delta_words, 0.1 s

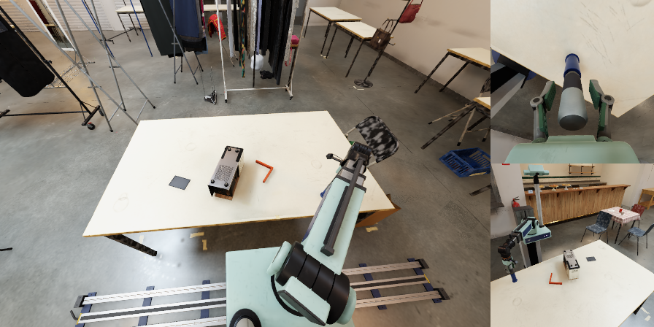R 480 734 468, 0 100 0, 74 0 67, 60. Base. Camera 1658, 0 78 63, 100 0 0

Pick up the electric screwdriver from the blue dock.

R right 1 down 2 tipaway 0 open 1
